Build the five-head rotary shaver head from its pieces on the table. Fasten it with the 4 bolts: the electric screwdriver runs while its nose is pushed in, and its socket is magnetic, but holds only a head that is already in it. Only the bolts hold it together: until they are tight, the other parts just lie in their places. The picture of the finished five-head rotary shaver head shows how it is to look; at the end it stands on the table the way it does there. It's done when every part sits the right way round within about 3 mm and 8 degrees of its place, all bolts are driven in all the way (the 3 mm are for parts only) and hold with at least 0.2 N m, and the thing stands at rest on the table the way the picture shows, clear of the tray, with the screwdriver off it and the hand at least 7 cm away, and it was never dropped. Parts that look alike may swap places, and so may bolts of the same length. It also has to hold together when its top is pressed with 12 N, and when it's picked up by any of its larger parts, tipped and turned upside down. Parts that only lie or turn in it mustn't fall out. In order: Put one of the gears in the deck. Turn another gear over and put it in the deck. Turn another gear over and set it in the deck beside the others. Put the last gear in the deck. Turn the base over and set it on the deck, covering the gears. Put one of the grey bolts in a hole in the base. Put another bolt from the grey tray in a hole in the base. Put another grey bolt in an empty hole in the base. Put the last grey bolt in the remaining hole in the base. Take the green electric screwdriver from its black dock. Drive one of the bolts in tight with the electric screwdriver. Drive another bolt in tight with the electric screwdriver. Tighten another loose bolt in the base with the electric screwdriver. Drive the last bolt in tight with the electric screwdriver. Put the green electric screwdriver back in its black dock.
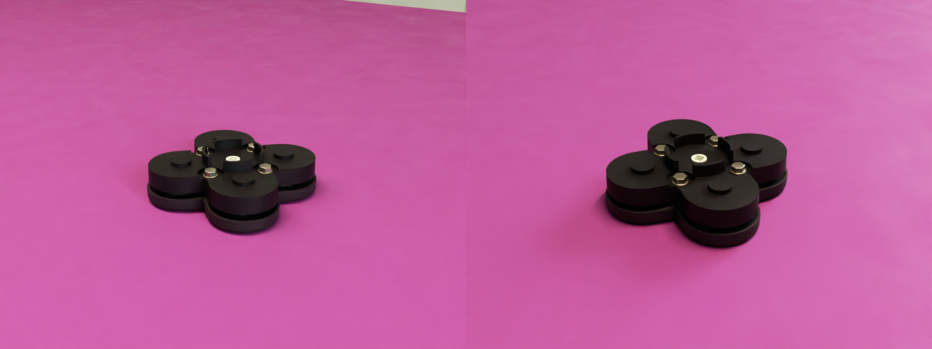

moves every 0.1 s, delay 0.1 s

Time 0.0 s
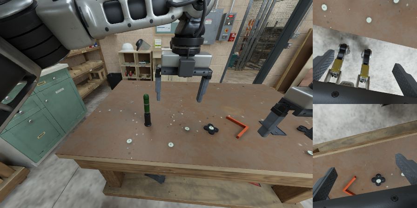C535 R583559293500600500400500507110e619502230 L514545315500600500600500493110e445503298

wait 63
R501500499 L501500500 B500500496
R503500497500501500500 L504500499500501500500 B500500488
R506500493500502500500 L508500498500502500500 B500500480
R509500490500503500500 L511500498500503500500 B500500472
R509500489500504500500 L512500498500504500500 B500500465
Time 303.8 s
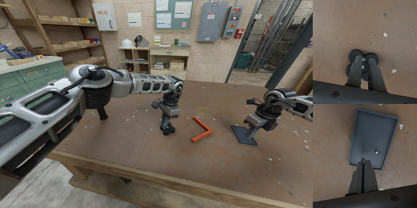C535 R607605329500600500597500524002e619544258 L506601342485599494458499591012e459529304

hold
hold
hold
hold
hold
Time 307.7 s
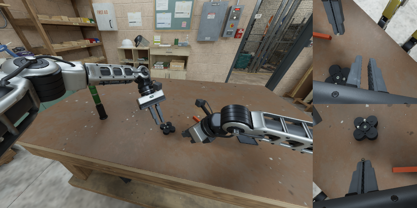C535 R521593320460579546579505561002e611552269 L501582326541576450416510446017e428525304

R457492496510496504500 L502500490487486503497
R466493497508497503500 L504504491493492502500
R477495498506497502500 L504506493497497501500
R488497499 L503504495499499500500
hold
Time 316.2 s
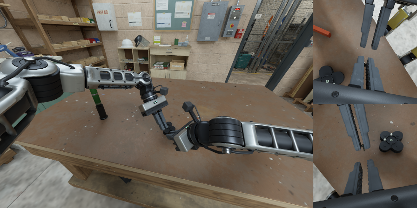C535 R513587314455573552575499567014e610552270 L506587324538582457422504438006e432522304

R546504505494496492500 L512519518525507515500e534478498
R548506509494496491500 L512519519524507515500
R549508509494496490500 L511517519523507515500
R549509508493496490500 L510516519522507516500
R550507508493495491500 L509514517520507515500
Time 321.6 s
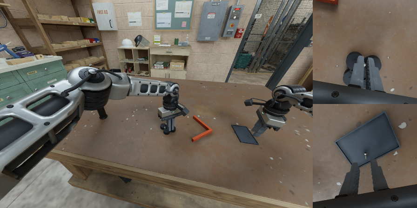C535 R615603331500600500545500589022e619541259 L515606339507599486409500458006e457531304

hold
hold
R500502501500500500496
R499505502
R498510502500499500494 L500501500
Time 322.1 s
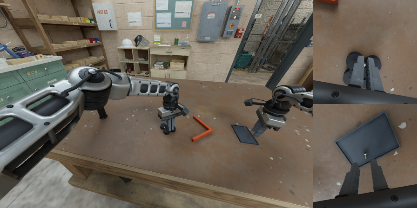C535 R615603331500600500545500589018e619541259 L515606339507599486409500458006e457531304

R498514502
R499515502500499500500
R499513501
R500509500
R500506500
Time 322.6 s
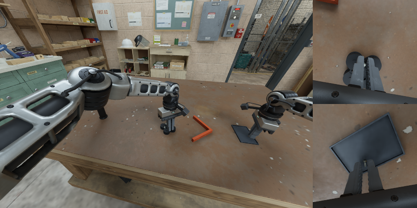C535 R614610332500600500544500590012e618544261 L515606339507599486409500458006e457531304

R500504499
R500503500
R500501500
R500501500
hold
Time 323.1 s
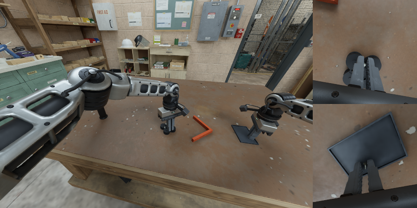C535 R614611332500600500544500590012e618544261 L515606339507599486409500458006e457531304

hold
hold
R500501500500500500488
hold
hold
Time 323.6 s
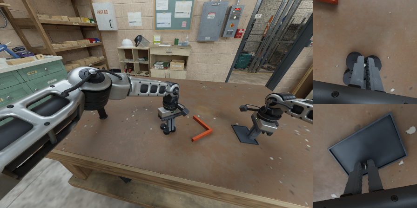C535 R614611332500600500544500590012e618544261 L515606339507599486409500458006e457531304

hold
hold
hold
hold
R499501500
R498501501
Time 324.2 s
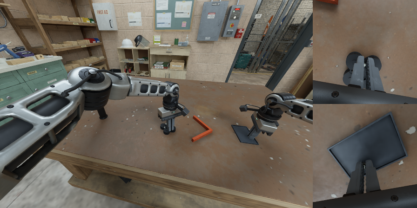C535 R614611332500600500544500590006e618544261 L515606339507599486409500458006e457531304

R496501501
R494500502
R495500501
R496500501
R498500500
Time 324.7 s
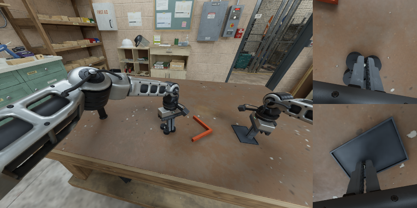C535 R612611332500600500544500590006e617544261 L515606339507599486409500458006e457531304

R499500500500500500514
R500500500500500500504
hold
hold
hold
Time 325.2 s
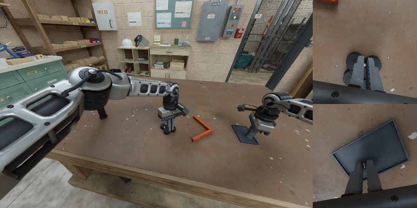C535 R612611332500600500544500590010e617544261 L515606339507599486409500458006e457531304

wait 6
R501500500
R502500499
R503500498
R504500498
R503501499
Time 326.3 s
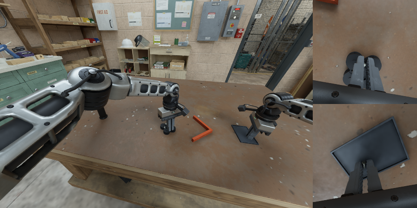C535 R613611331500600500544500590010e618544260 L515606339507599486409500458006e457531304

R502501499
hold
hold
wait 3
R501500500
hold
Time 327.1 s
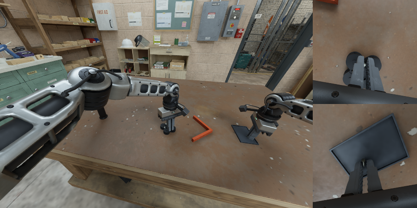C535 R614611331500600500544500590010e618544260 L515606339507599486409500458006e457531304

R501500500
hold
R501501500
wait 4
R500501500500500500490 L500500500500500500514
L500500500500500500506
hold
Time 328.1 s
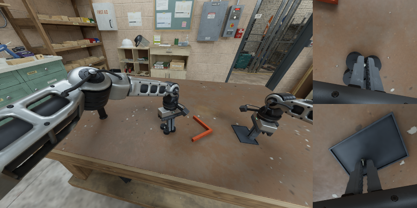C535 R614611331500600500544500590001e618544260 L515606339507599486409500458020e457531304

hold
hold
R500498500 L501498500
R500494500 L500494501
R499488500 L500489501
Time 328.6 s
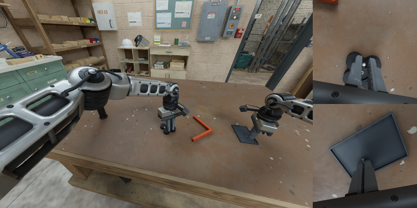C535 R614611331500600500544500590002e618544260 L515606339507599486409500458012e457530304

R499484500 L500485500
R499485500 L500486500
R500489500 L500489500
R500494500 L500494500
hold
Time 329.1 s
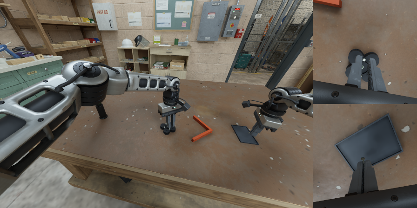C535 R614604331500600500544500590002e619542259 L515599340507599486409500458012e456527304

R500499500
hold
hold
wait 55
R496500500500499501500 L499498498500497500500
R488499499500498503500 L497495496500493499500
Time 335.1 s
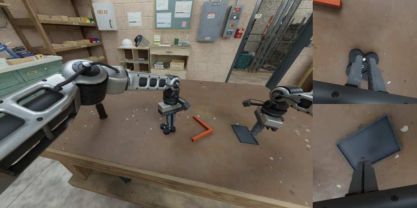C535 R614604331500600500544500590002e619542259 L515599339507599486409500458012e456526304

R476497498501498507500 L494490492500487497500
R462496497501497511500 L490485487499479495500
R452495496501495514500 L488482483498474494500
R447494495502494516500 L488480482497471493500
R445494494503495517500 L488479482496470493504
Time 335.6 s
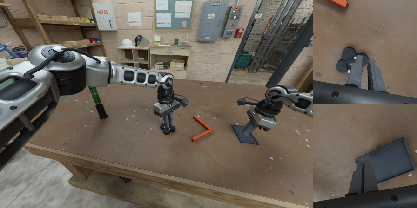C535 R596602329482598501537506593002e619543258 L511593333518598489429506430012e439516303

R445494494503495517500 L487478482495470493500
R445493495503495516500e500502500 L487479482494471492500e466476486
R446492495503495516500 L487479482493471492500
R447491495504495516500 L490484484493475493500
R447492494504495517500 L494492487494480494500
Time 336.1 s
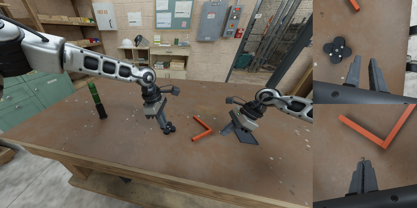C535 R567598326454589503526510596002e619545258 L504581324536593495476504403016e422504296

R447493495504495517500 L498500491496487496500
R447494495504496516500 L501505495498494498503
R447493496505496516500 L502506498499498499500
R448492496505496516500 L501504500499499500496
R448492495505496516500e492512510
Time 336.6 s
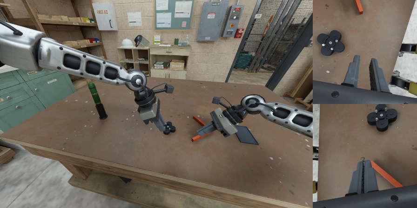C535 R539594323430571505515508599002e616552261 L504582320542591497493500400015e420503295

R448493495506497516500
R449492496506497516500
R451492495505497515500
R459494496504498512500
R470495497503499509500
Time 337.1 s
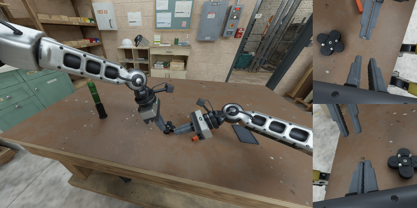C535 R512590321413549505508502600002e610560267 L504581320542591497493500400013e420503295

R482496499503499506500
R492499499
hold
hold
hold
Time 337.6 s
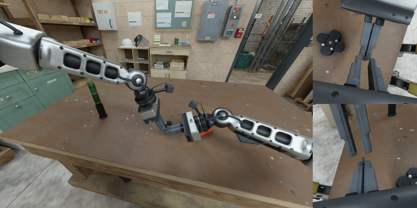C535 R505589320410542506506500600002e608562268 L504581320542591497493500400013e420503295

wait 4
L501501500
L503503500
L504506500
L505507500
L505507500
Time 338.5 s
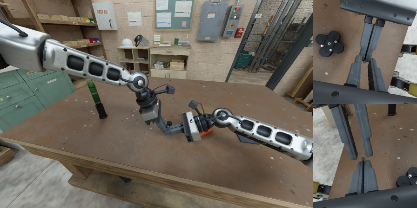C535 R505589320410542506507500600002e608562268 L505583320542591497493500400013e422504296

L505506500
L503505500
L502504499
hold
L501501499
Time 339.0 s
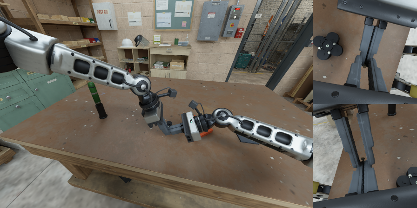C535 R505589320410542506506500600002e608562268 L507586320542591497494500400014e424505296

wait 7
L499499500
L498497500
L497496500
R500500500
hold
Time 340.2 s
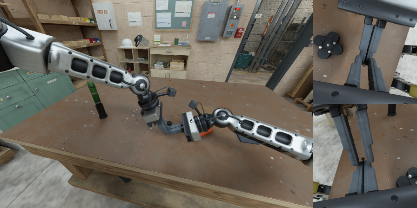C535 R505588320410542506507500600002e608562268 L506584320542591497493500400013e423504296

L500500500500500500486
hold
hold
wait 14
R500500500500500500515
R500500500500500500510
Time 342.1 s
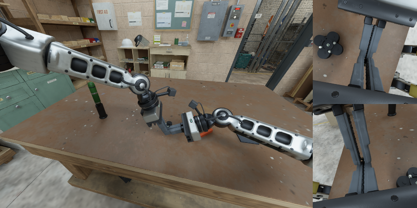C535 R505588320410542506506500600007e608562268 L506584320542591497493500400006e423504296

hold
hold
R501500500 L500500501
R505500499 L500498503500500501500
R511500499 L501499506499498503500
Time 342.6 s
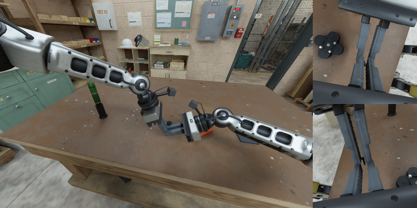C535 R506588320410542506506500600012e608562267 L506584321541591497493500400006e423504296

R520499498500500499500 L505503514498495507500
R528498498499500496500 L509509523497492511500
R535496498499500493500 L513516531496489515500
R538494499499500490500 L516520535497488517500
R541492499499500488500e514476488 L517521536498487517500
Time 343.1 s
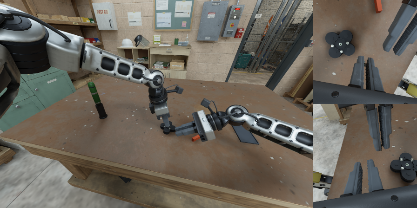C535 R521587319414551506507500600012e615556261 L511590333522598496509494401006e443508300

R542491498499500486500 L516520534499487517500
R540491498499500486500 L514519530499489515500
R537493498499500488500 L512518524500491512500e544542498
R529495499499500491500 L507517515501494507500
R520497499499500493500 L503515507501496504500e514526498
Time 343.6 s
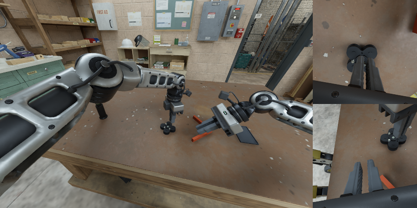C535 R541584318427568505507500600012e620547255 L518601347499600495529496404006e468527301

R510499500 L501511503
L501508501
hold
hold
hold
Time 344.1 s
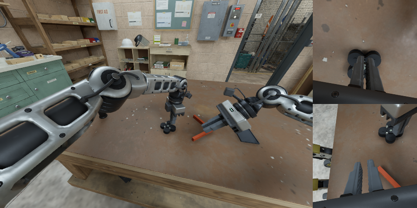C535 R544582318429571505507500600012e621546254 L518602348497600496530497405006e470530301

R500500500
Re500496500
hold
hold
L500501500
L500502500
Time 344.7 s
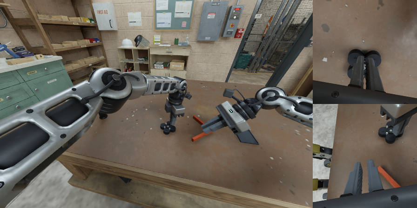C535 R544583318429571505507500600012e621546254 L518603348497600496530497405006e470530301

L500503500
L501504500e499506501
L501504500
hold
L501502500e500505500
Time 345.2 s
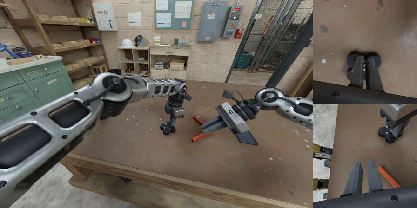C535 R544584318429571505507500600012e621546254 L518606348497600496530497405006e470534301

L502502501501500499500
L503502501501500498500
L502503501503500495500
L500503500504501492500
L499503499504501489500
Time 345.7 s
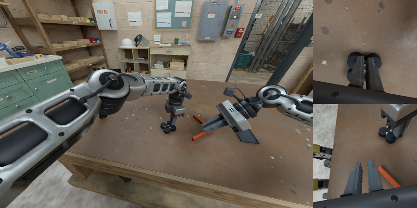C535 R544581318429571505507500600012e621546255 L519604348502600500530499405006e464529303

L499504499504500489500
L499505499503500493500
hold
hold
hold
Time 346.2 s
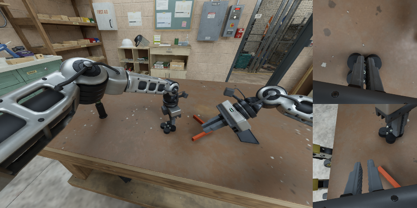C535 R544582318429571505507500600012e621546255 L519604348515599505529501404006e456526304

hold
hold
hold
hold
hold
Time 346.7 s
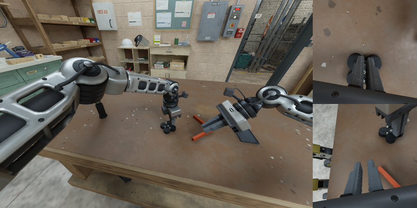C535 R544582318429571505507500600012e621546255 L519604348515599505529501404006e456526304

L500504499
L500502499
L500501499499500501500
L500499499498500504500
L499499499496500509500
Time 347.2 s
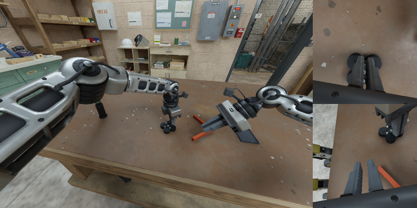C535 R544582318429571505507500600012e621546254 L518603348513599504530500404006e458526304

L499500500494500513500
L499502499494500512500
L500503499
L500502500499500502500
hold
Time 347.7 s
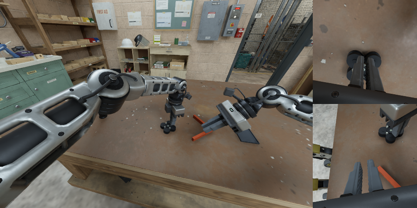C535 R544582318429571505507500600012e621546254 L518604348498600496530497405006e469532301

L502501500
L502501500501500498500
L502500501503500496500
L501499501504500492500
L500500500504500490500
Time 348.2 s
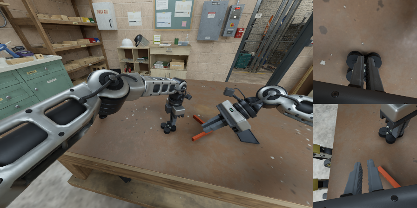C535 R544582318429571505507500600012e621546254 L519604348501600499529499404006e465530302

L498501500504500489500
L498501499504500492500
L499501499502500496500
hold
hold
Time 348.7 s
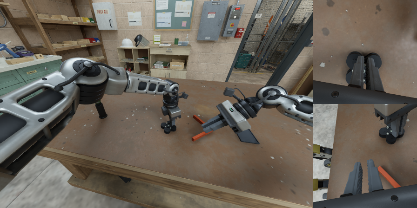C535 R544582318429571505507500600012e621546254 L518604348515599505529500404006e456526304

hold
hold
hold
L500502500
L500503500500500500514
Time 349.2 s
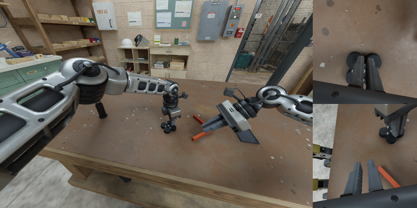C535 R544582318429571505507500600012e621546254 L518604348515599505529500404006e456526304

L500503500500500500506
hold
hold
hold
L499500500
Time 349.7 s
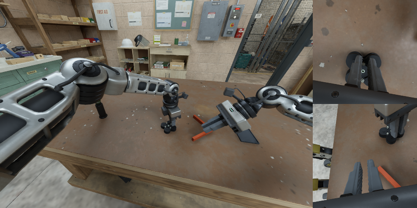C535 R544582318429571505507500600012e621546255 L519604348515599505529500404012e456526304

L499496500
L500490500
L501485500
L501486500
L500489501
